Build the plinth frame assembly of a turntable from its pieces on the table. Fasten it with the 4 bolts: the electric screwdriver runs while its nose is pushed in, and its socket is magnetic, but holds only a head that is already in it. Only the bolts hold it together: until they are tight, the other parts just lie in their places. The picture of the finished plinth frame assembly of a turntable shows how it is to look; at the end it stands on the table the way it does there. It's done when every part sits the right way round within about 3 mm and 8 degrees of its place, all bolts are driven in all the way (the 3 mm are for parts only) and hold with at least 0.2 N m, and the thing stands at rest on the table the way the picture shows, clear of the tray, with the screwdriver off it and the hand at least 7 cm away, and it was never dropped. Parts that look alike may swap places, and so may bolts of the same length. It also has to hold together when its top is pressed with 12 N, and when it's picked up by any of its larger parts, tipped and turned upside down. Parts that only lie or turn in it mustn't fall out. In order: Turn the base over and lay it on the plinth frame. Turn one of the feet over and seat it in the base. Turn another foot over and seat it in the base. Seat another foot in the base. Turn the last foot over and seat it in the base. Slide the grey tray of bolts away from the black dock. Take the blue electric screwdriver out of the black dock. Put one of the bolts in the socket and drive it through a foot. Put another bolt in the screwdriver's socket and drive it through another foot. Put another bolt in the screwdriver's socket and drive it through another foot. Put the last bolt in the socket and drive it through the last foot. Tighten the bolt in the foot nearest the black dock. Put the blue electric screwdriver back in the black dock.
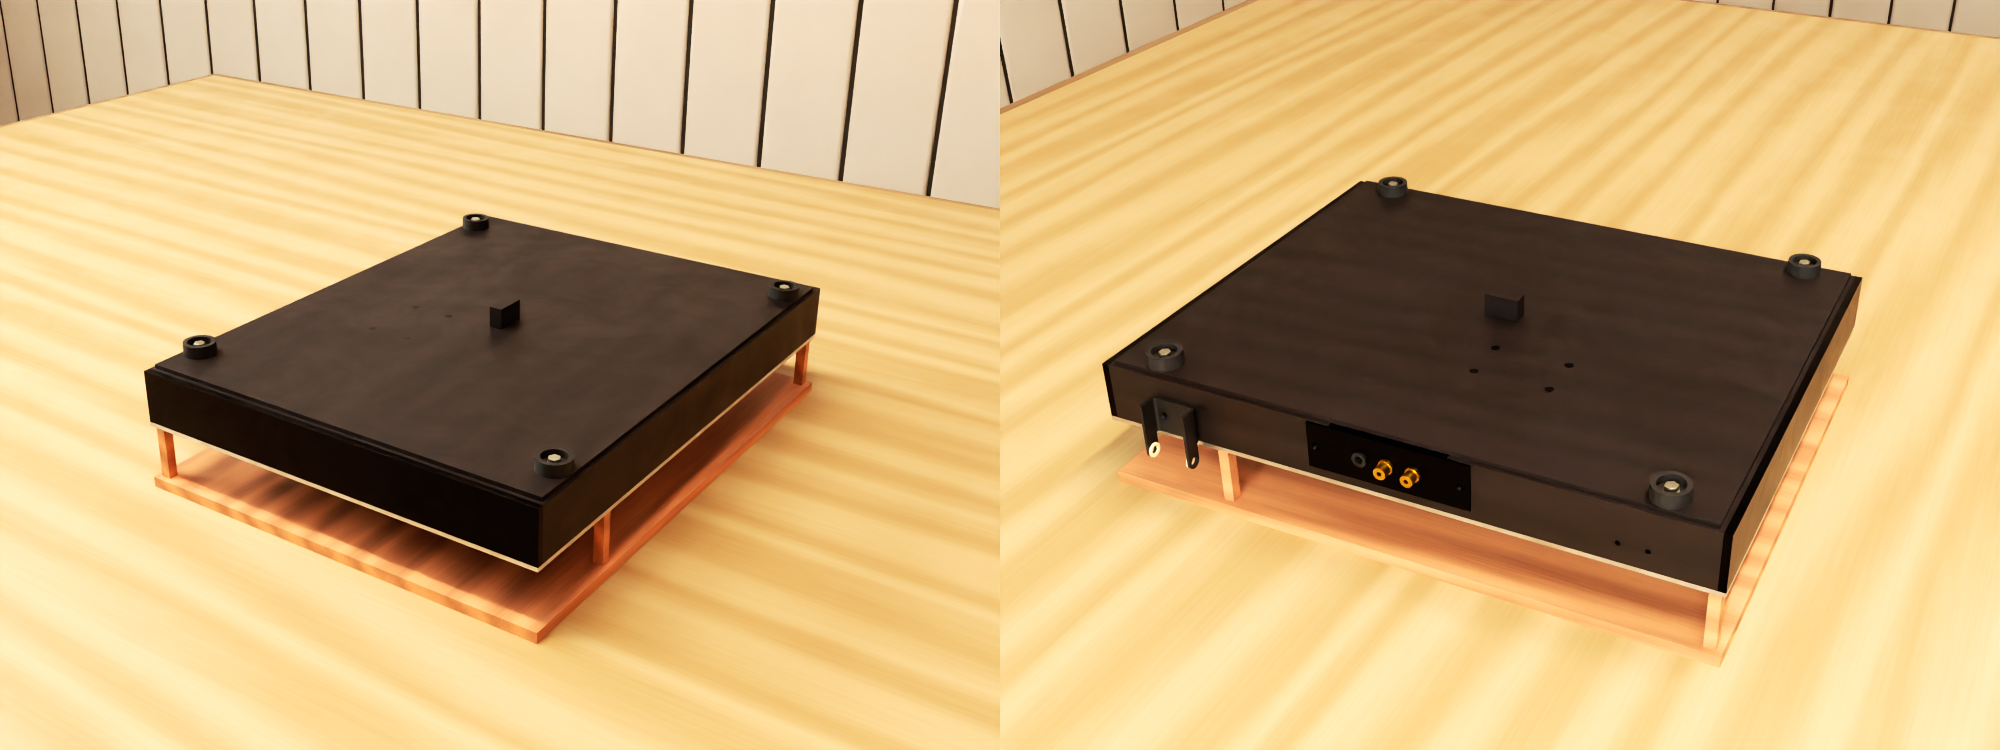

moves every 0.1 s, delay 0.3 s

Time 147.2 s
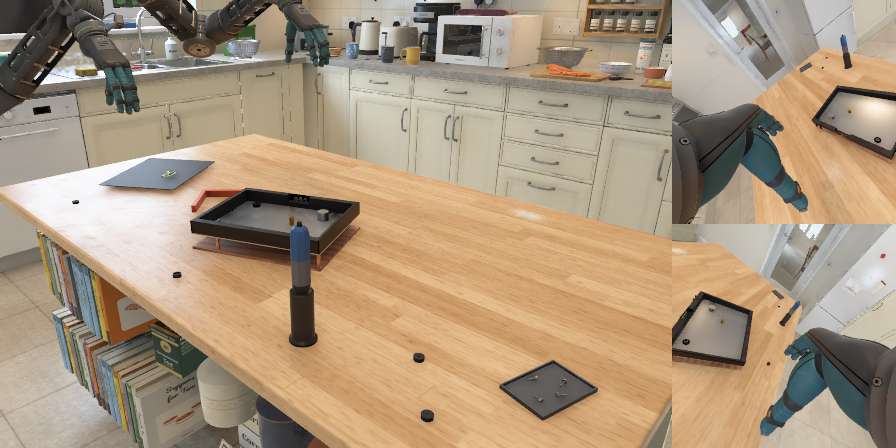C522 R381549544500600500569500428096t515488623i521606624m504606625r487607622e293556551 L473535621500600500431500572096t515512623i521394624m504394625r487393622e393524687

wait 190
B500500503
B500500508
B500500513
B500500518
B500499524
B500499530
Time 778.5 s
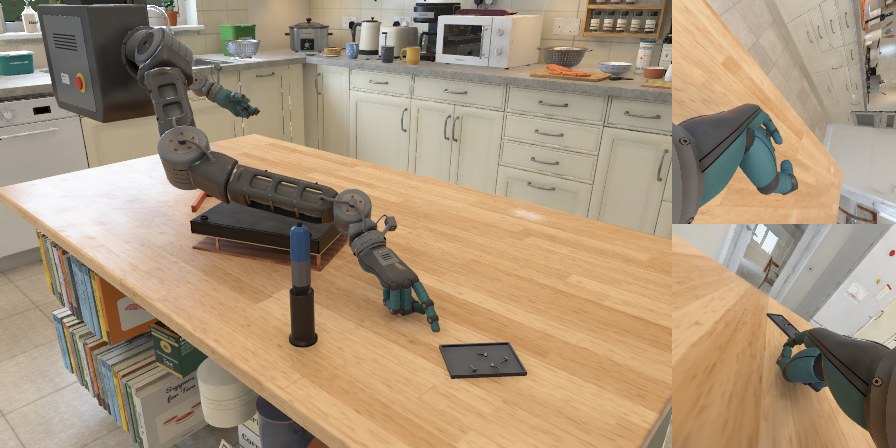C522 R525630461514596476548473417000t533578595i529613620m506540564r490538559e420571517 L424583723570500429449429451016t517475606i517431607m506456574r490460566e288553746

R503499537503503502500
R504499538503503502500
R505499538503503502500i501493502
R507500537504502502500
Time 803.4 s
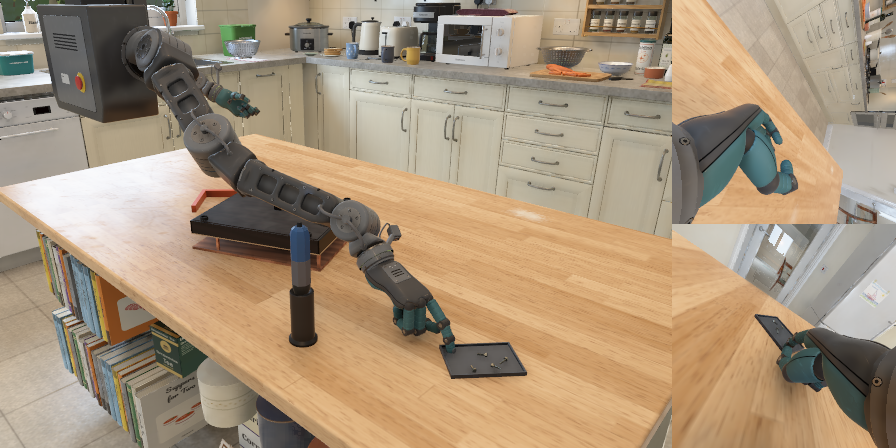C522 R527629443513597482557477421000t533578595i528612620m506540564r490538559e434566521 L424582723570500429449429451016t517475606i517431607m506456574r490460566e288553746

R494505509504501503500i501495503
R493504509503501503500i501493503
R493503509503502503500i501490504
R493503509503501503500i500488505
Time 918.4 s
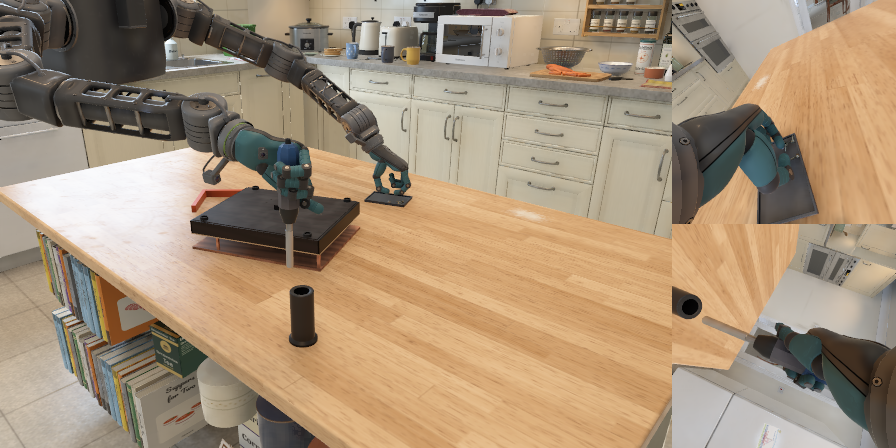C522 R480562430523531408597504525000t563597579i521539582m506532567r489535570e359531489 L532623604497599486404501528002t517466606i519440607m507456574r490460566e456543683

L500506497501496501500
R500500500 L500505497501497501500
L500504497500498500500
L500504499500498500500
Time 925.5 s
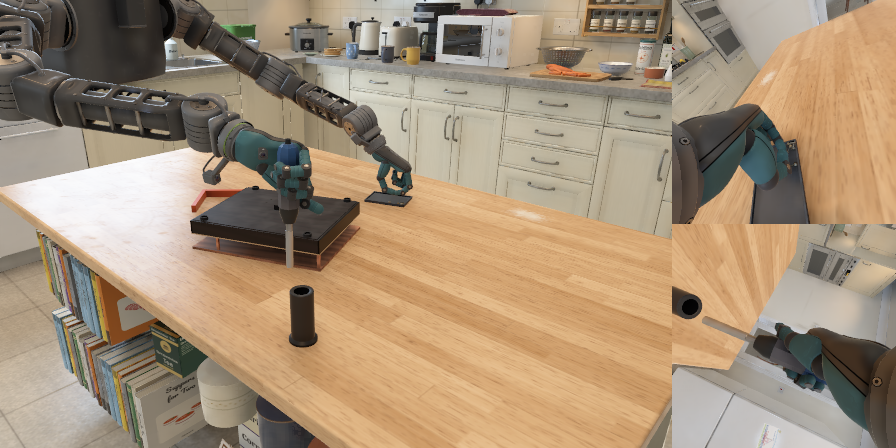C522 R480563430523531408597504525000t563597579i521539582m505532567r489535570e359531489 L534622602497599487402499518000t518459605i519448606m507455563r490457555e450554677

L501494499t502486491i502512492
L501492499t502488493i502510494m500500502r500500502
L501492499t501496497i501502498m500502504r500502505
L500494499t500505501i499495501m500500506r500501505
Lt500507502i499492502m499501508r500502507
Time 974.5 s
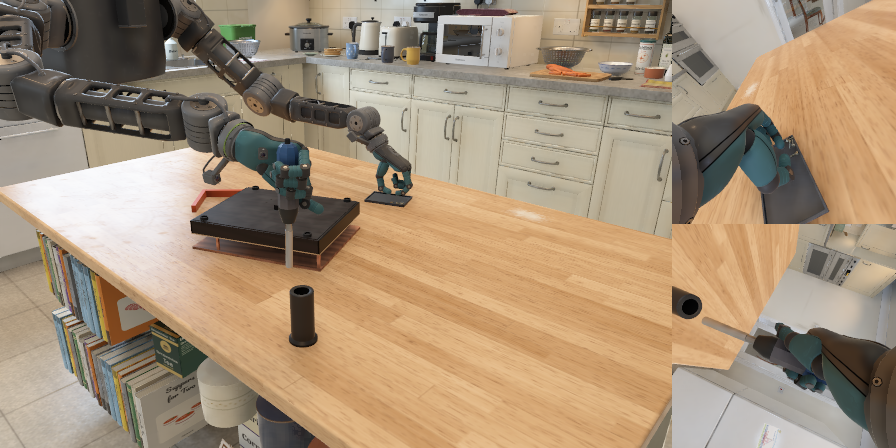C522 R480563430523531408597504525000t563597579i521537581m505531566r489534568e359531489 L534623604496599487410502543002t518466607i518440608m507456575r490460566e440565673

L500503497
L500503497
L500503499
L500503499
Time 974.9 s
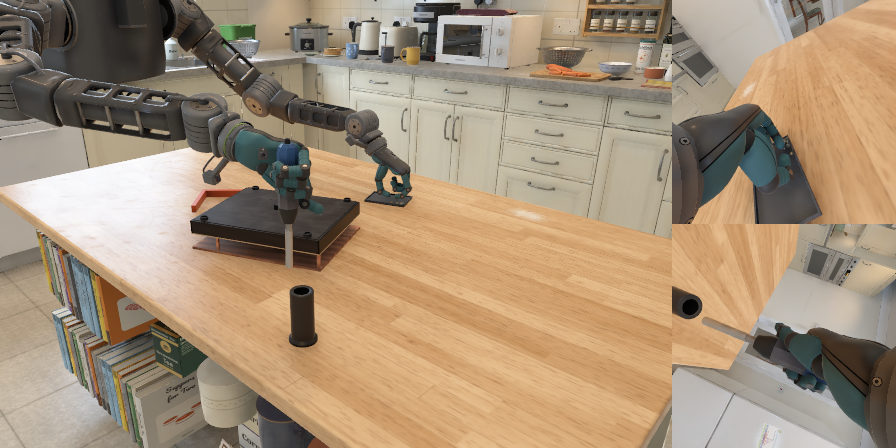C522 R480563430523531408597504525000t563597579i521537581m505531566r489534568e359531489 L533625602496599487410502543002t518466607i518440608m507456575r490460566e440566671

L501503500
L501503500
L500503500
L500503499
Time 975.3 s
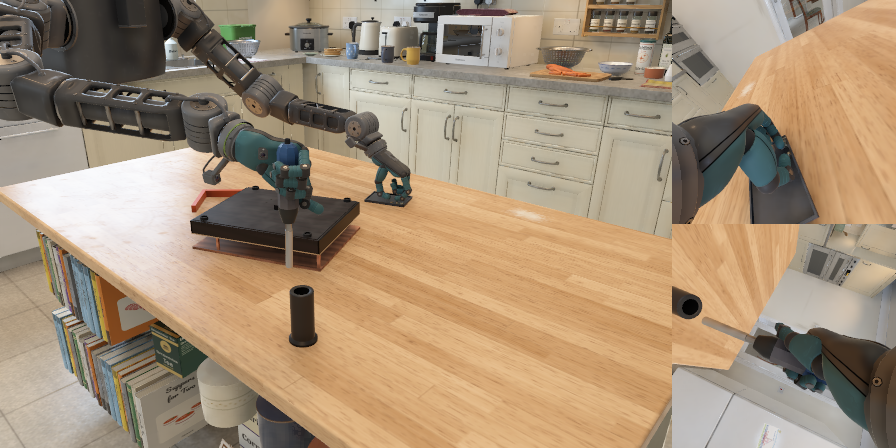C522 R480563430523531408597504525000t563597579i521537581m505531566r489534568e359531489 L533626601496599487410502543002t518466607i518440608m507456575r490460566e440566671

L500500500i500500501
hold
L499500499
hold
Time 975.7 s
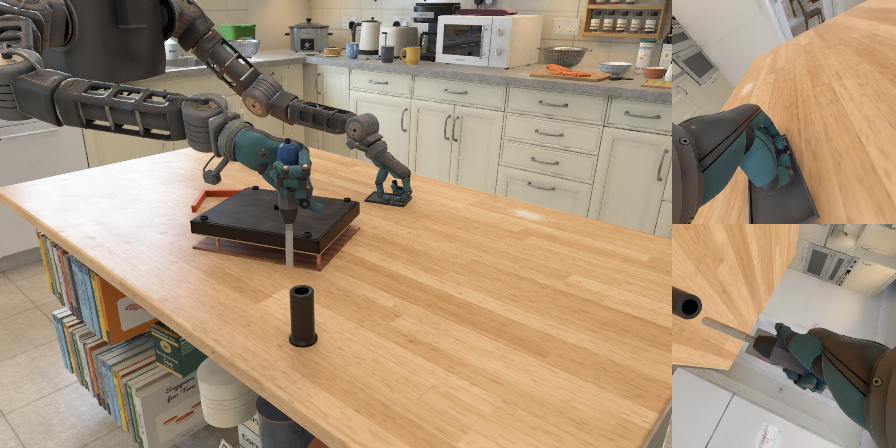C522 R480563430523531408597504525000t563597579i521537581m505531566r489534568e359531489 L533627601497599487410503543002t518466607i518441607m507456575r490460566e440566670

hold
hold
hold
hold
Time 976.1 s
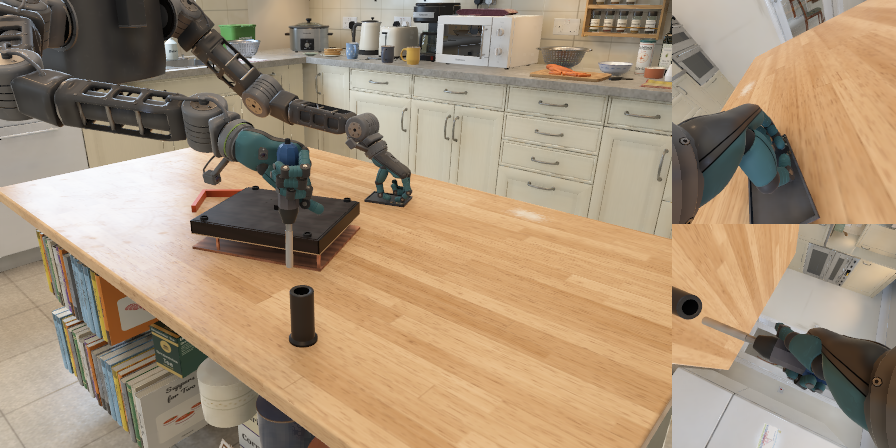C522 R480563430523531408597504525000t563597579i521537581m505531566r489534568e359531489 L533626601497599487410503543002t518466607i518440608m507456575r490460566e440566670

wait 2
L499502500
L499503500t500498500i500501501
L499504499t500498499i500502499m500500499
L499505499t500496498i500504498m500500497r500500498
Lt501495497i501505497r500500497
L500503500t501495497i501505498m500500497
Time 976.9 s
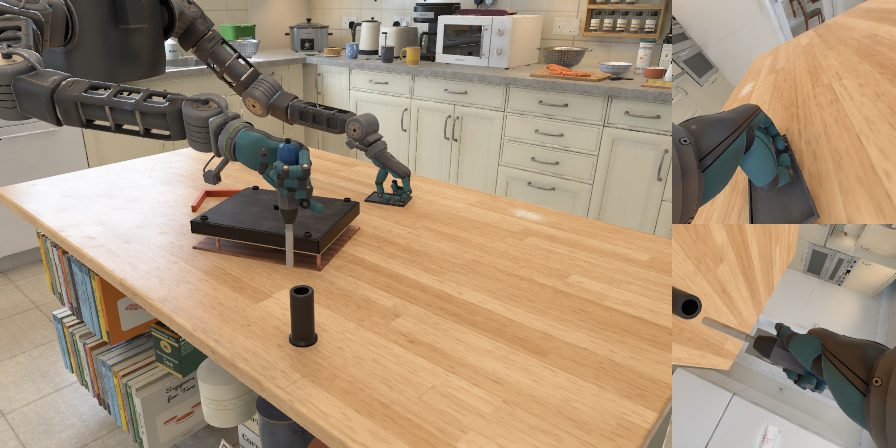C522 R480562430523531408597504525000t563597579i521537581m505531566r489534568e359531489 L533626601497599487410503543001t518465607i518441608m507456575r490460566e440566670

Lt500496498m500500497r500500497
L499504501t500499501i500500501m500500497r500500497
L499505500i500500501m500500497
L499505501500500500500t500499501i500501501m500500497r500499497
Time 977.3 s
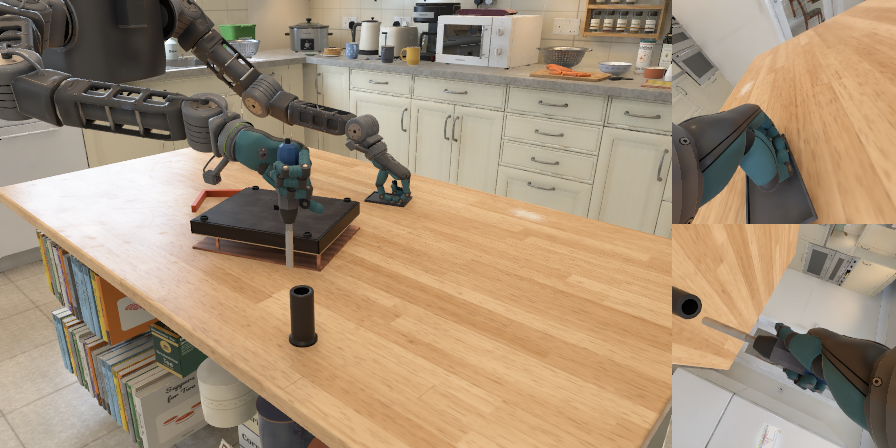C522 R480562430523531408597504525000t563597579i521537581m505531566r489534568e359531489 L533627601497599487410503543000t518461604i519446605m507456571r490460563e440566670

Lm500500497
L498506501t500500501i500500501m500500497r500499498
Lm500499499r500499499
Lm500500501r500499500
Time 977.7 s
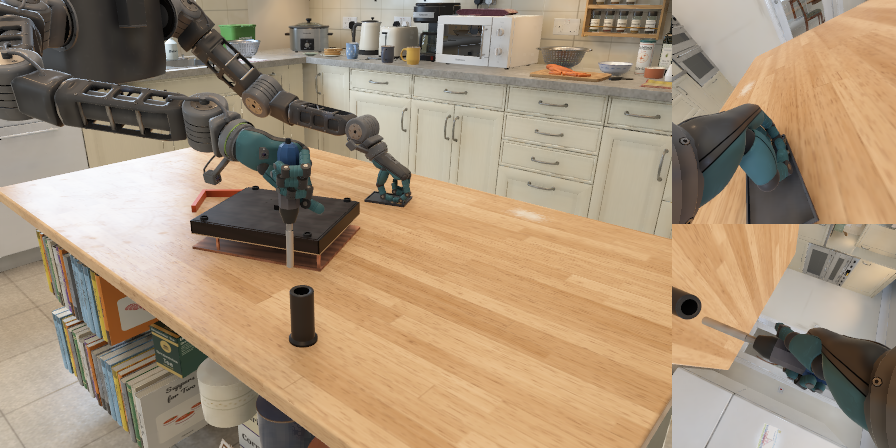C522 R480562430523531408597504525000t563597579i521537581m505531566r489534568e359531489 L534627601497599486410503543000t518459603i520447605m507456567r490459559e440566670

L497506500i500501501r500500501
hold
hold
Lt500498500i500502500
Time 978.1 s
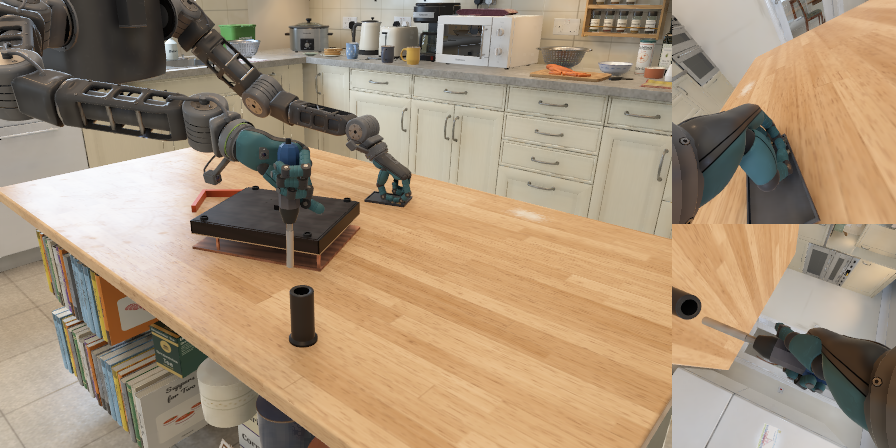C522 R480563430523531408597504525000t563597579i521537581m505531566r489534568e359531489 L534627601497599486410503543000t518459603i520446605m507456566r490458558e440566670

L499500499500500500500t500497499m500500499r500500499
Li500503500m500499498r500499499
Lt500496499i500504499r500499498
R500499500 L500501499i501504499m500499498
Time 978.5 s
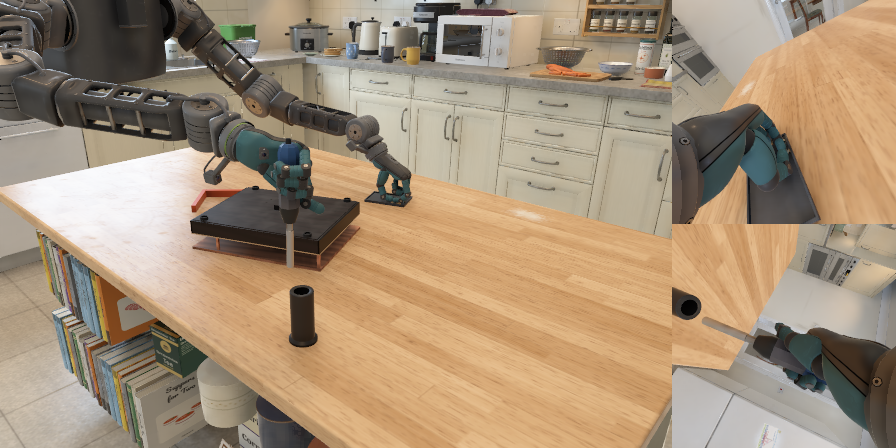C522 R480563430523531408597504525000t563597579i521537581m505531566r489534568e359531489 L534628601497599486410504542000t518459604i519447605m507456566r490458559e440566670

Lt500498500i500501500m499500500
Lm500501501r500500501
Lt500497499i500502499m500501502r500501502
Li501503499r500501501
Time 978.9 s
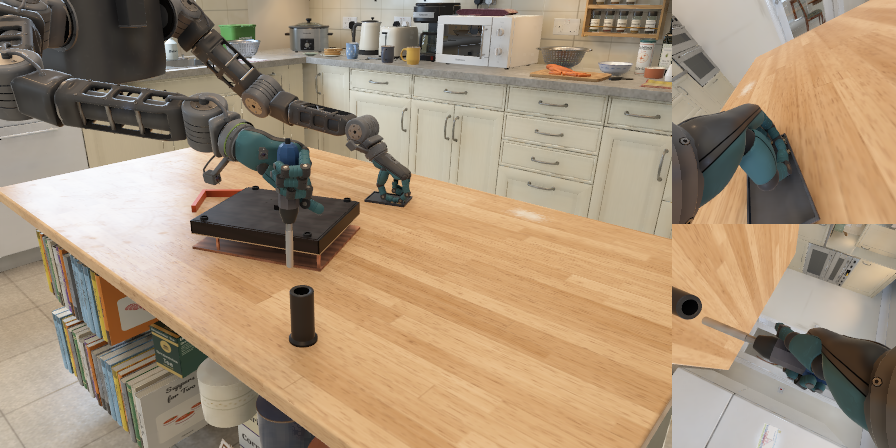C522 R480562430523531408597504525000t563597579i521537581m505531566r489534568e359531489 L534627601497599486410504542000t518459605i519448606m507455564r490457557e440566670

Lt501496499
L499503499t501496498i501504498m500499499r500499499
L499504499t501495498i501505498m500499498r500499499
L499505499i500505498r500499498
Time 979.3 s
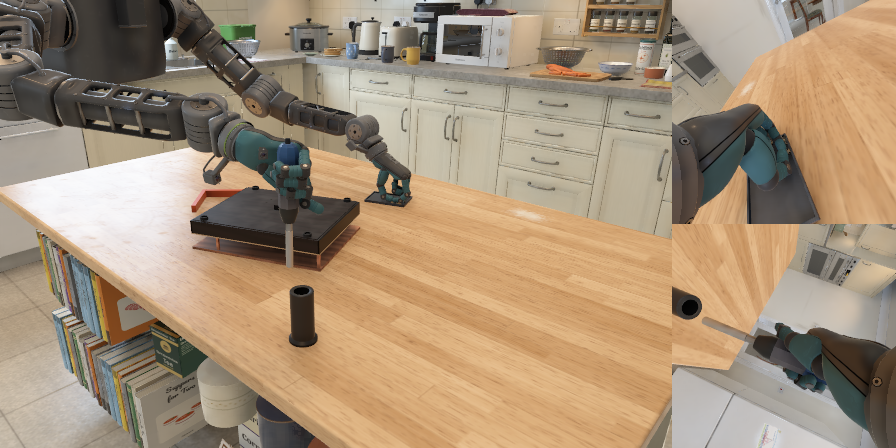C522 R480563430523531408597504525000t563597579i521537581m505531566r489534568e359531489 L534627601497599486410504542000t518459605i520448606m507456566r490458558e440566670

Lm500500498
hold
Lt501495498
hold
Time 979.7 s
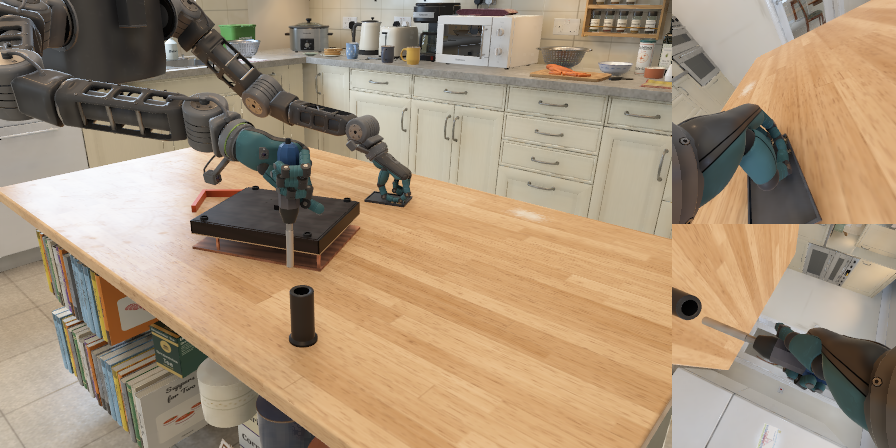C522 R480562430523531408597504525000t563597579i521537581m505531566r489534568e359531489 L534627601498599486410504542000t518459605i519448606m507455564r490457557e440566670

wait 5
L498502500
L498499500
L498495500
L500491500
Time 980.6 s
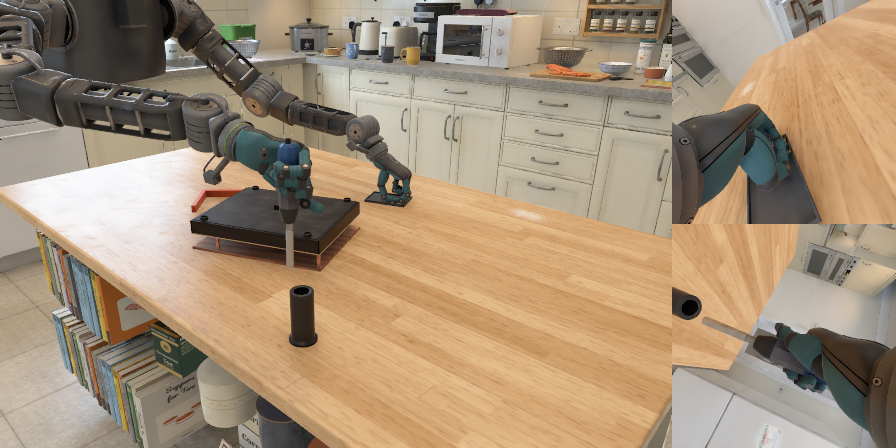C522 R480563430523531408597504525000t563597579i521537581m505531566r489534568e359531489 L534627601498599486410504542000t517459605i519448606m507455563r490457556e440566670

L501487499t501496498i501503499m500500501
L501486500t501495497i501504498r500500501
L500490500t501494497
Li501505497
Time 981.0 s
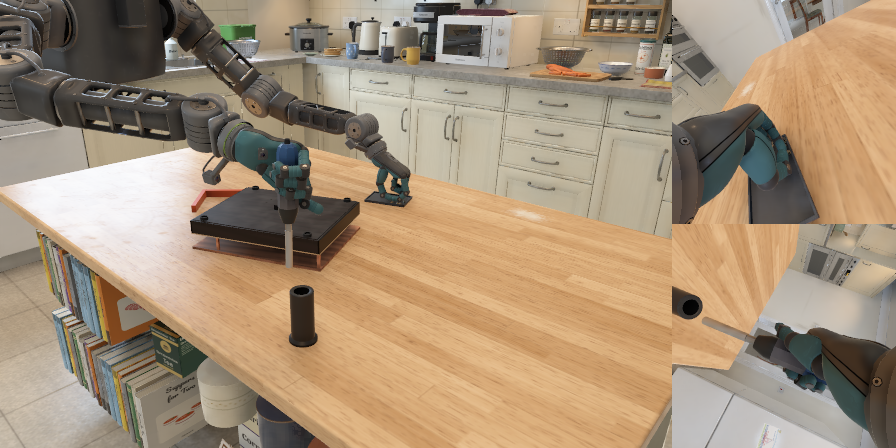C522 R480563430523531408597504525000t563597579i521537581m505531566r489534568e359531489 L533626601497599486410503543000t517459605i519448607m507455563r490457556e440566671

Lr500500499
Lm500500499
hold
hold
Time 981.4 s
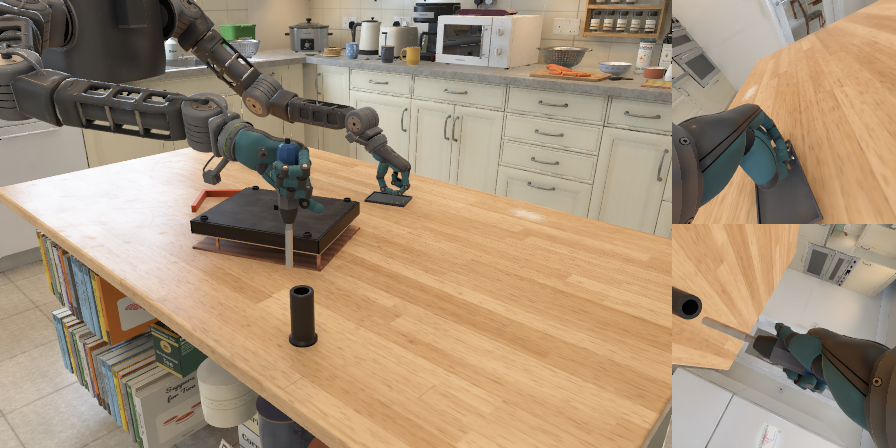C522 R480563430523531408597504525000t563597579i521537581m505531566r489534568e359531489 L533622601497599486410504542000t518459606i520448607m507455564r490457557e440566672

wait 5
Lt501492495i500507496
L500496499t502487492i501511493m500500501r500500501
L500492499
L500491500t501493495i501506496m500501503r500501503
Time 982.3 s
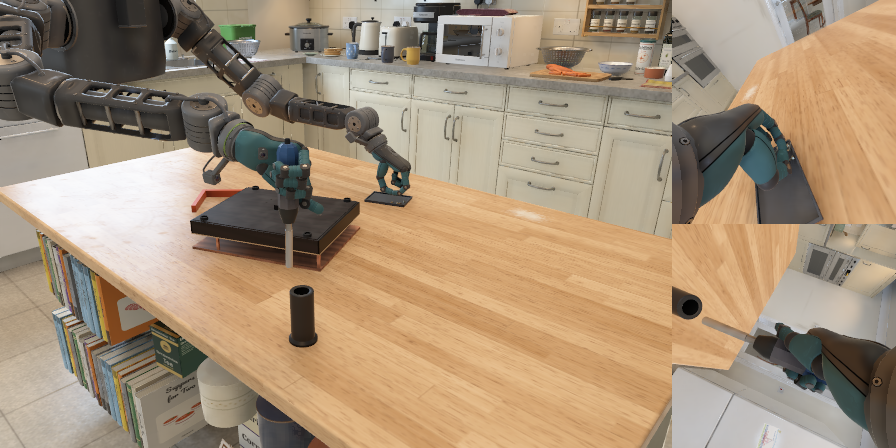C522 R480563430523531408597504525000t563597579i521537581m505531566r489534568e359531489 L533622601497599486410504542000t518459606i520448607m507455563r490457556e440566672

L500493501t501501499i500498499m500502507r500502506
L500496500t500507501i499493501m500501506r500502508
Li499492501r500501507
Li499495501m500500502
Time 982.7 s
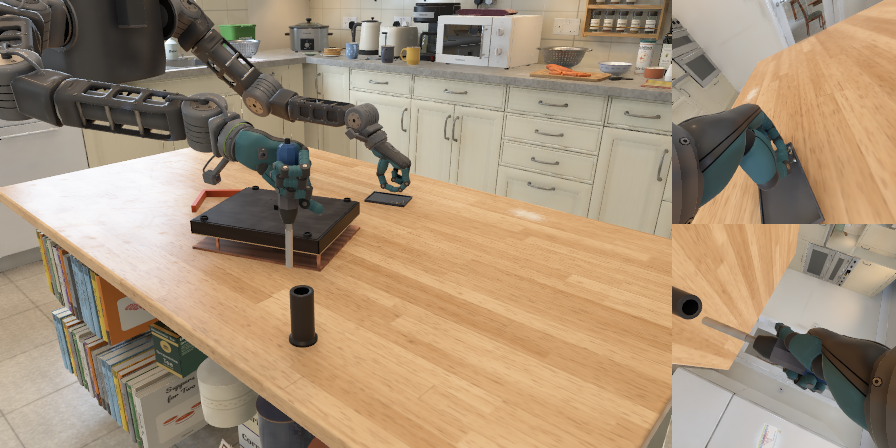C522 R480563430523531408597504525000t563597579i521537581m505531566r489534568e359531489 L533619601497599486410504542000t517458605i519448607m507456565r490458558e440566673

Lm500500502
Lm500500502
Lm499500502
Lm499500502
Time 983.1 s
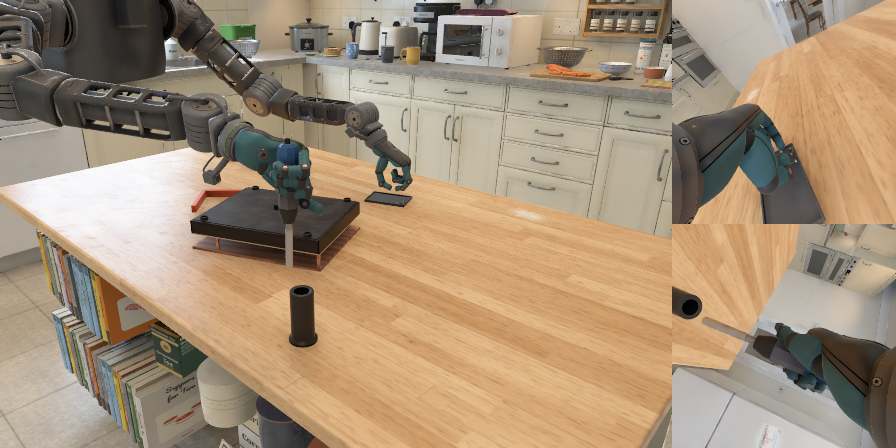C522 R480563430523531408597504525000t563597579i521537581m505531566r489534568e359531489 L533619601497599486410504542001t517465606i518441607m507457571r490459566e440566673

Lm500500502
Lm500499502
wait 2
L501499501500498500500
L502499503500496500500
L502500505500494501500
L501501507500492501500
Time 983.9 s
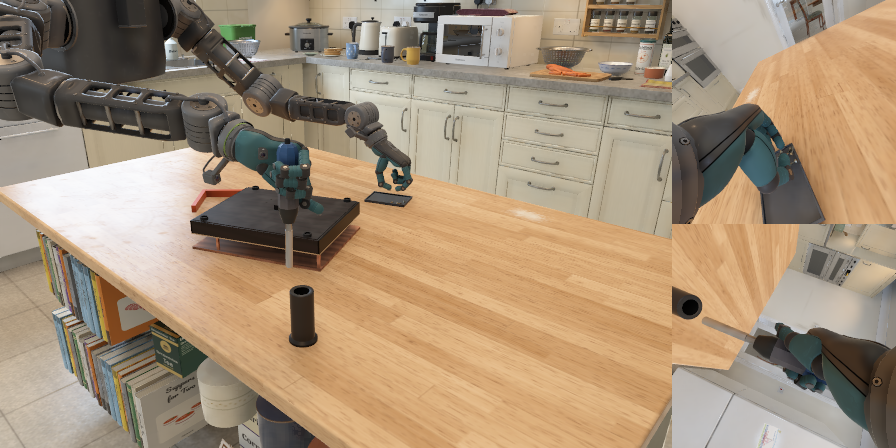C522 R480563430523531408597504525000t563597579i521537581m505531566r489534568e359531489 L533619601497599486409504542002t517465607i518440608m506456574r490459566e440566673

L501502508500491501500
L502504508501491501500
L502504506501493501500
L501503503500495500500
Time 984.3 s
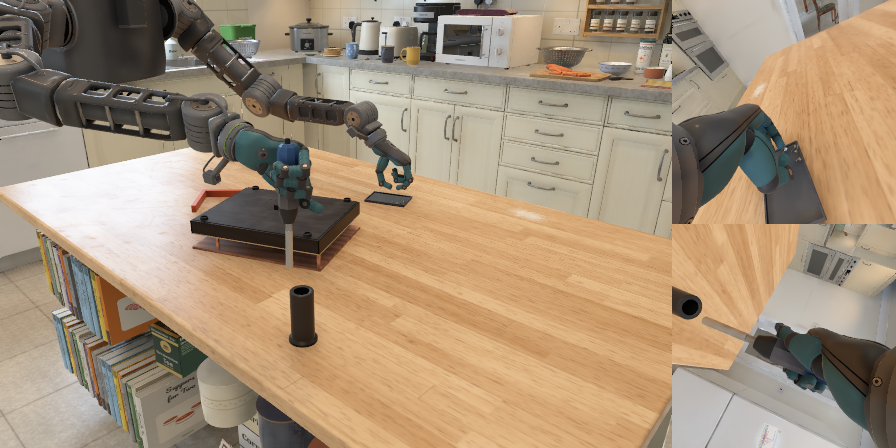C522 R480563430523531408597504525000t563597579i521537581m505531566r489534568e359531489 L534619604498599486406503534002t517465607i518440608m506456574r490459566e440566673

hold
hold
hold
hold
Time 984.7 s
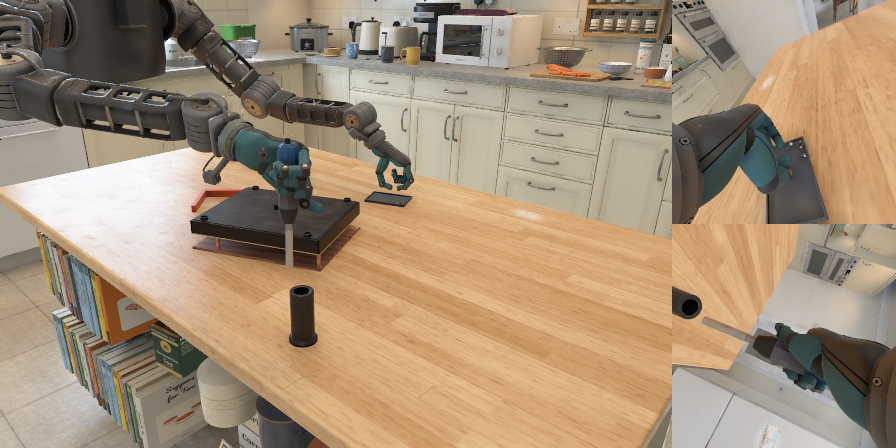C522 R480562430523531408597504525000t563597579i521537581m505531566r489534568e359531489 L534620606498599486403502525002t517465607i518440608m506456574r490459566e439567673

L500500500
hold
hold
hold
hold
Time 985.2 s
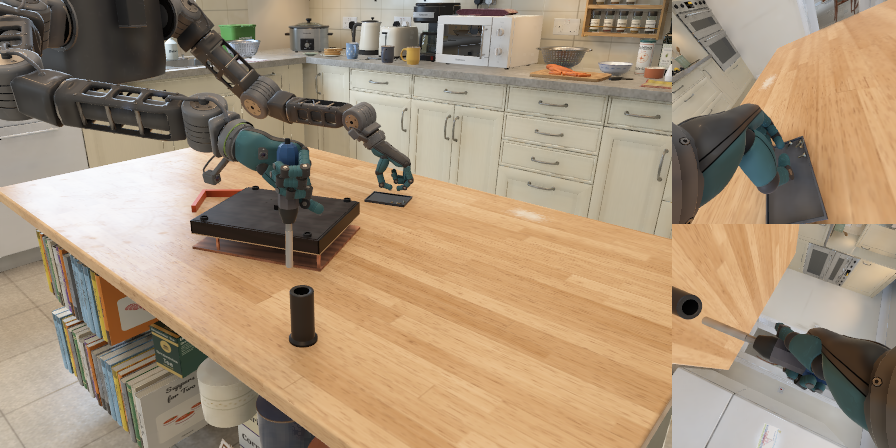C522 R480563430523531408597504525000t563597579i521537581m505531566r489534568e359531489 L534620606498599486403502525002t517465607i518440608m506456574r490459566e438568673

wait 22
L500500499
L500500498
L500501497500499501500
L500502496
L500503495
L499503495501499500500
L499504496
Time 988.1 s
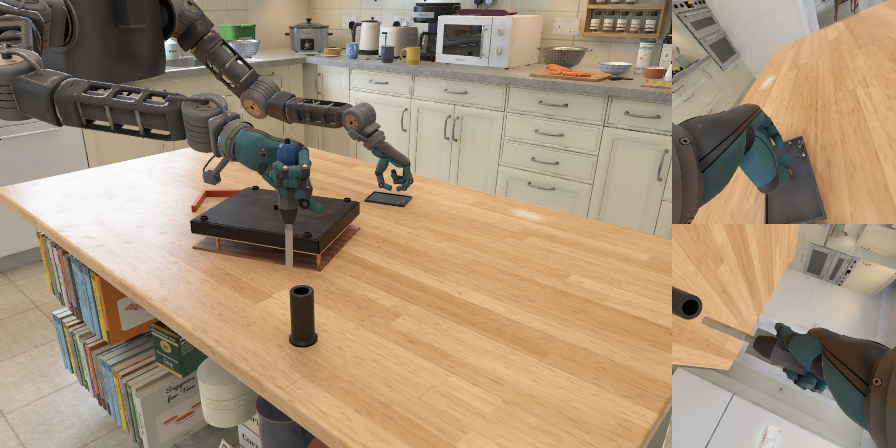C522 R480563430523531408597504525000t563597579i521537581m505531566r489534568e359531489 L534620605498599486403501524002t517465607i518440608m506456574r490459566e438567673

L499504496500498501500
L500504496
L500503495
L500503496500499500500
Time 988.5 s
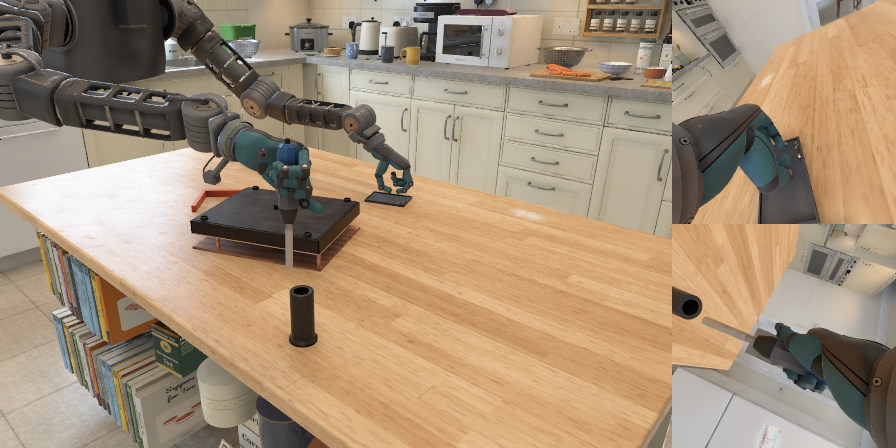C522 R480563430523531408597504525000t563597579i521537581m505531566r489534568e359531489 L534621604498599487403501523002t517465607i518440608m506456574r490459566e439567671

L500504497
L500504498500499500500
L500503498
L500502498
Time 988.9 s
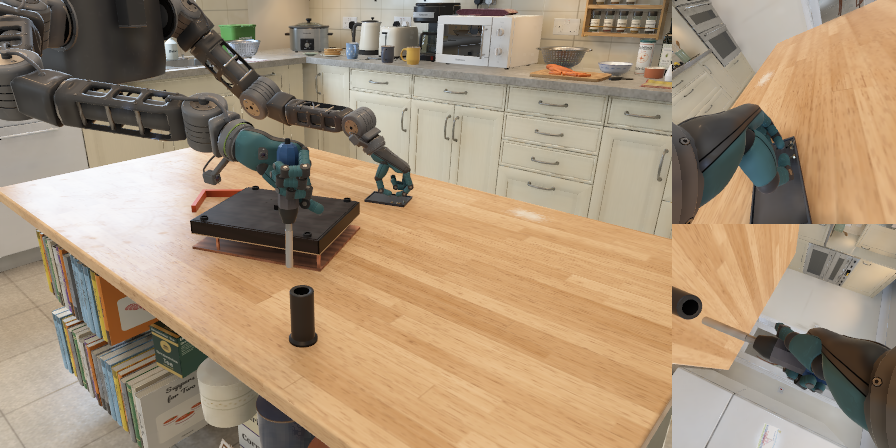C522 R480563430523531408597504525000t563597579i521537581m505531566r489534568e359531489 L533623602497599486402500522002t517465607i518440608m506456574r490459566e439567669

L500503499
L500503499
L500503500
L501503500
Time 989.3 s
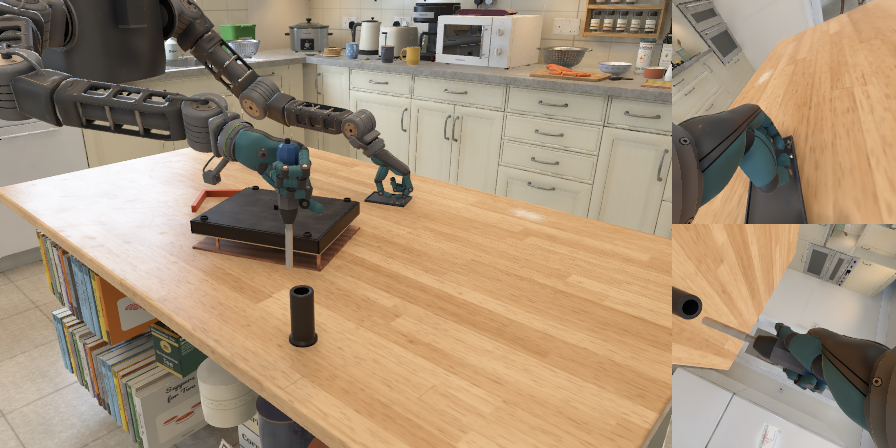C522 R480563430523531408597504525000t563597579i521537581m505531566r489534568e359531489 L533625601497599486402500521002t517465607i518440608m506456574r490459566e438567668

L501504500
L500503500
L500503500
L500503500
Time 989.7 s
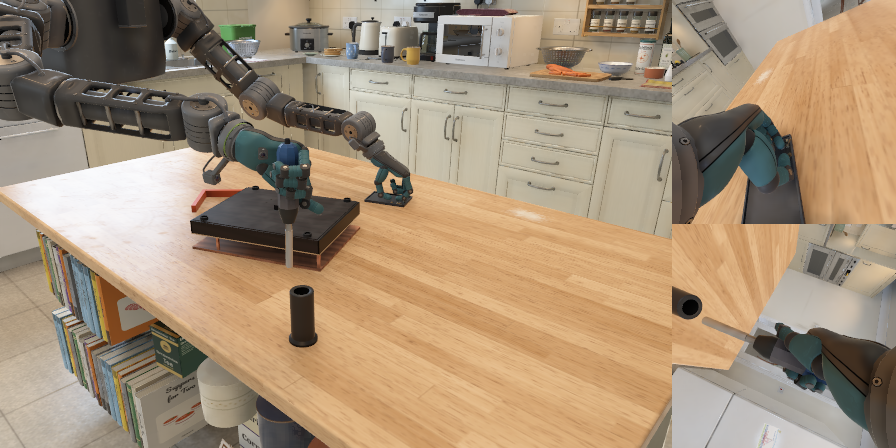C522 R480563430523531408597504525000t563597579i521537581m505531566r489534568e359531489 L533626601497599486402500521002t517465607i518440608m506456574r490459566e438567667

L501504500
L501504500
L500500499i500499501
hold
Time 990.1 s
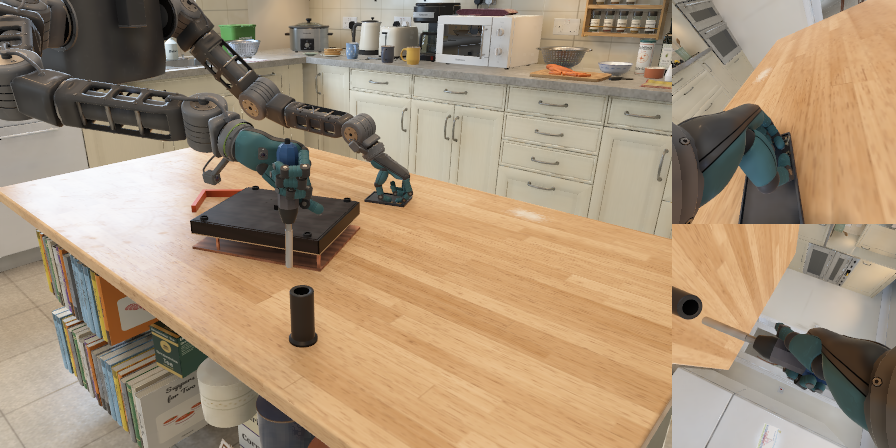C522 R480563430523531408597504525000t563597579i521537581m505531566r489534568e359531489 L533627601497599486402500521002t517465607i518440607m506456574r490459566e438567667

hold
L500500500i499499501
hold
hold
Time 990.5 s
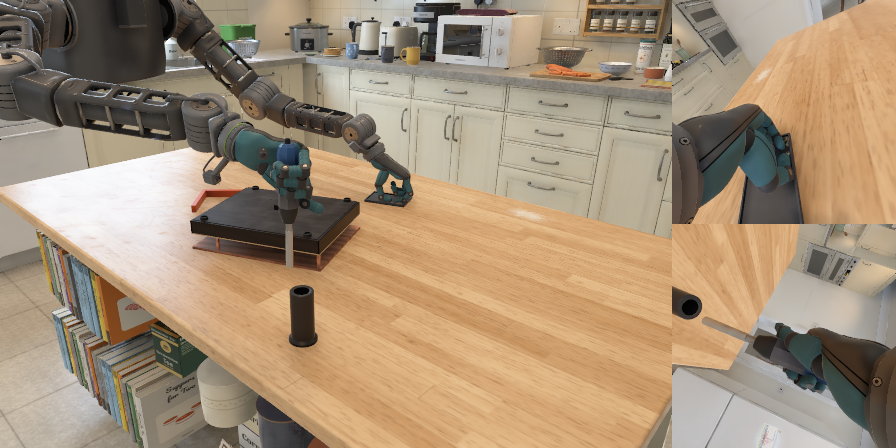C522 R480563430523531408597504525000t563597579i521537581m505531566r489534568e359531489 L534627601497599486402500521002t517465607i518441607m506456575r490459566e438567667

hold
hold
hold
hold
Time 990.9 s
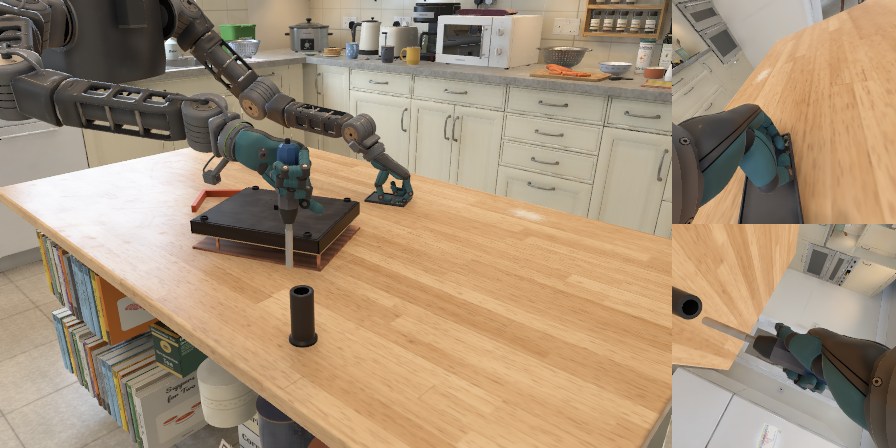C522 R480563430523531408597504525000t563597579i521537581m505531566r489534568e359531489 L534627601497599486402500521002t517465607i518440608m506456575r490459566e438567667

L500500500
L500499500
hold
L500499500
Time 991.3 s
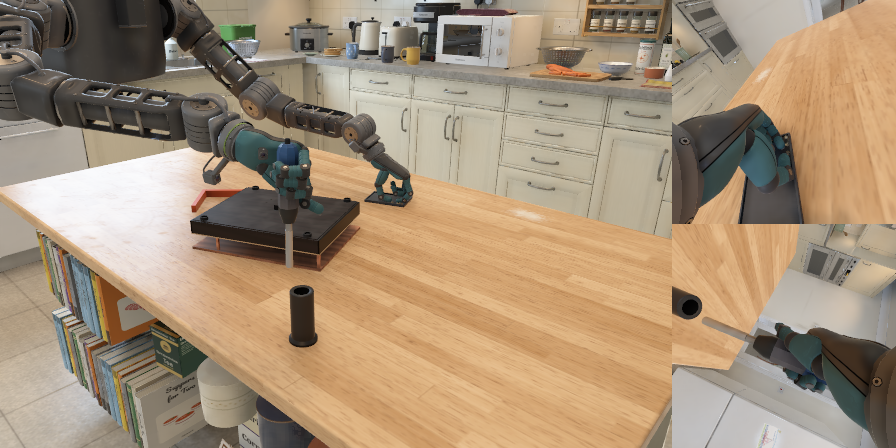C522 R480563430523531408597504525000t563597579i521537581m505531566r489534568e359531489 L534627601497599486402500521002t517465607i518440608m506456575r490459566e438567667

Li500501500
hold
hold
hold
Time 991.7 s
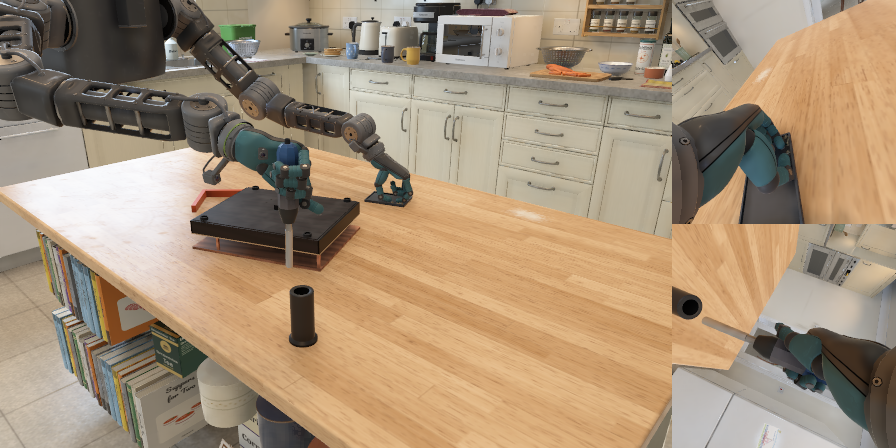C522 R480563430523531408597504525000t563597579i521537581m505531566r489534568e359531489 L533627601497599486402500521002t517465607i518440608m506456575r490459566e438567667

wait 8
L501501500
hold
L500502500
L500502500
L500503500
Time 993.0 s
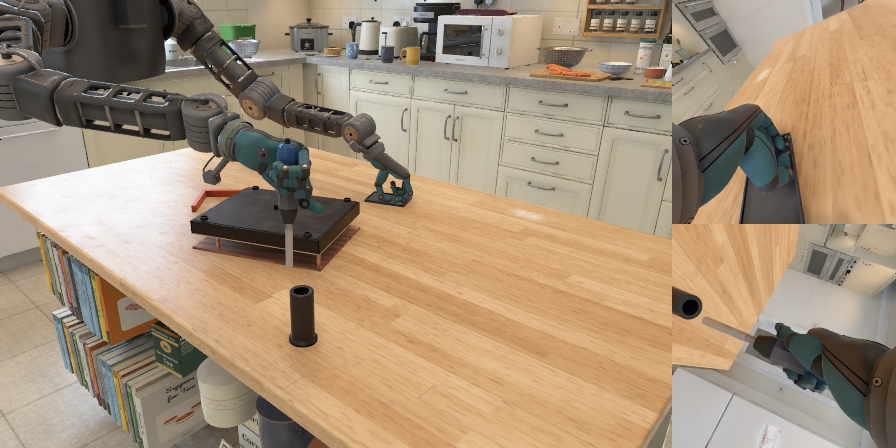C522 R480563430523531408597504525000t563597579i521537581m505531566r489534568e359531489 L534627602497599486402500521002t517465607i518440608m506456575r490459566e438567667

L500500500i500499500
hold
hold
hold
